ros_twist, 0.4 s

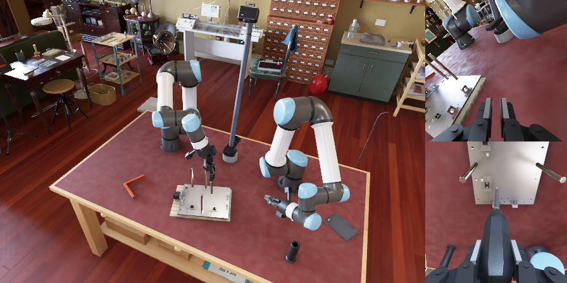R 435 63 299, -11 33 -94, -94 -34 -1, 32. L 345 355 127, -50 -79 -37, -62 62 -48, 10. Camera 1371 488 1252, -72 -33 -61, -42 91 2

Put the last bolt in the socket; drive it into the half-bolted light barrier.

right_twist: {linear: {x: 0.093, y: -0.152, z: -0.077}, angular: {x: 0.00, y: 0.00, z: 0.00}}
right_gripper: {position: 0.022}
left_twist: {linear: {x: -0.039, y: 0.116, z: -0.014}, angular: {x: 0.02, y: -0.67, z: -0.07}}
left_gripper: {position: 0.010}
